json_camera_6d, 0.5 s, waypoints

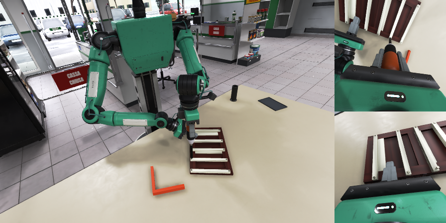R 155 132 904, 89 42 16, -11 56 -82, 0. L 99 81 677, 12 83 55, 7 54 -84, 35. Base. Camera 643, -11 -83 -55
{"right": {"position": [0.155, 0.132, 0.904], "rotation": [0.434, -0.718, -0.543, -0.112, 0.555, -0.824], "gripper": 0.000}, "left": {"position": [0.099, 0.081, 0.677], "rotation": [0.991, -0.136, -0.006, 0.069, 0.541, -0.838], "gripper": 0.035}, "base": [0.000, 0.000, 0.000]}

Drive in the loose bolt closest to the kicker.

{"right": {"position": [0.148, 0.152, 0.918], "rotation": [0.483, -0.690, -0.539, -0.118, 0.559, -0.821], "gripper": 0.000}, "left": {"position": [0.111, 0.031, 0.709], "rotation": [0.973, 0.023, -0.230, -0.205, 0.548, -0.811], "gripper": 0.026}, "base": [0.000, 0.000, 0.000]}
